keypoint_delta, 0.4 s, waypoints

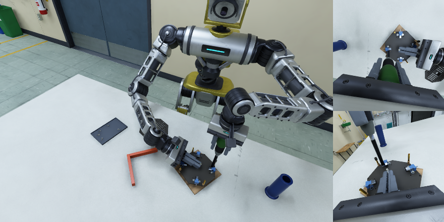R 146 622 363, 86 37 -35, -38 0 -93, 3. L 205 503 356, -1 100 -2, -88 0 48, 36. Base. Camera 658, 3 68 73, 100 -4 0

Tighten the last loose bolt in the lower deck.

R500503500501502504498502496 L503505511505499486488498495 B500500500
